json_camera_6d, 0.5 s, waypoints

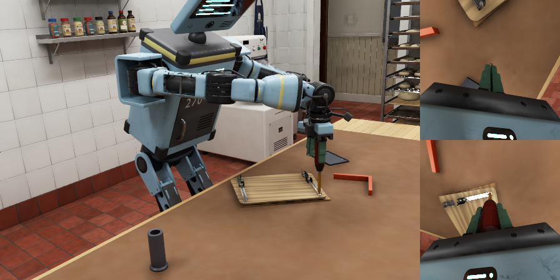R 357 55 1291, 7 96 29, 5 28 -96, 30. L 402 51 1594, -4 98 21, -71 -18 69, 2. Base. Camera 1352, -6 -96 -29
{"right": {"position": [0.357, 0.055, 1.291], "rotation": [0.996, -0.082, 0.031, 0.053, 0.284, -0.957], "gripper": 0.030}, "left": {"position": [0.402, 0.051, 1.594], "rotation": [-0.707, 0.117, -0.697, -0.706, -0.178, 0.686], "gripper": 0.002}, "base": [0.000, 0.000, 0.000]}

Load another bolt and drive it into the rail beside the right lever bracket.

{"right": {"position": [0.357, 0.060, 1.293], "rotation": [0.996, -0.083, 0.030, 0.053, 0.288, -0.956], "gripper": 0.000}, "left": {"position": [0.343, 0.074, 1.503], "rotation": [-0.752, 0.014, -0.659, -0.649, -0.189, 0.737], "gripper": 0.000}, "base": [0.000, 0.000, 0.000]}
